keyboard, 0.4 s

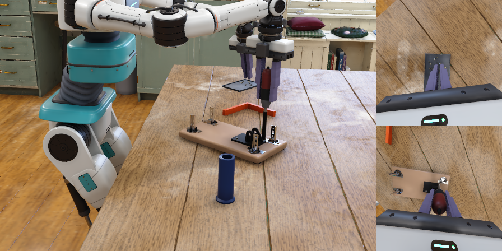R 230 451 1392, 1 100 1, 76 0 -65, 33. L 255 575 2050, 15 97 21, 81 0 -58, 7. Base. Camera 619, 0 36 93, 100 -1 0

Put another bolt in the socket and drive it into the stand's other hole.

R> d1 w1 x33
